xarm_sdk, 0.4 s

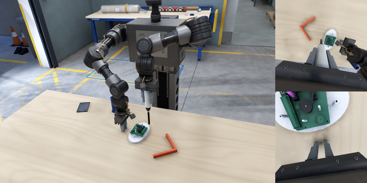R 514 -44 12, 0 0 -100, 100 0 0, 20. L 521 131 266, 0 0 -100, 0 -100 0, 30. Base. Camera 1323 507 865, -75 -40 -52, -43 90 -7
right.set_servo_cartesian([513.9, -44.0, 12.4, -179.8, 0.1, 90.2])
right.set_gripper_position(151)
left.set_servo_cartesian([521.1, 130.8, 265.8, -179.9, -0.1, -0.2])
left.set_gripper_position(235)
base.move(0.0, 0.0, 0.0)

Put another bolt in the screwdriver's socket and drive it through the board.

right.set_servo_cartesian([512.9, -51.3, 14.3, -180.3, 0.0, 92.5])
left.set_servo_cartesian([520.9, 130.7, 266.8, -179.9, -0.1, -0.2])
left.set_gripper_position(155)
